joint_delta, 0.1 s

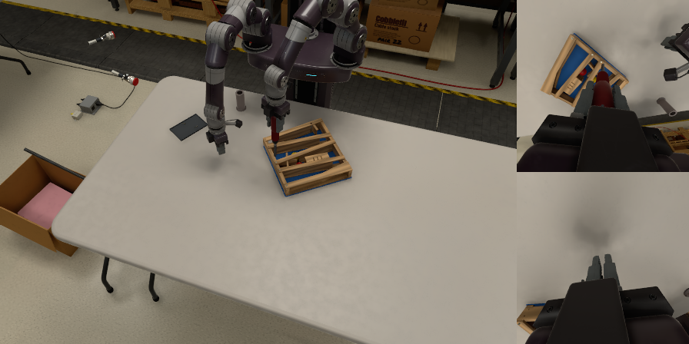R joints 6 48 30 85 1 17 41, 454 -224 55, -1 0 -100, -73 -68 0, 9. L joints -25 28 13 95 1 42 -1, 449 12 261, 2 -2 -100, -43 -90 1, 34. Torso joints 760. Base. Camera 1492 343 1372, -58 -23 -78, -32 95 -4

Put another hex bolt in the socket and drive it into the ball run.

R504498502503506496490501 L495497500502497501508490 B482473500
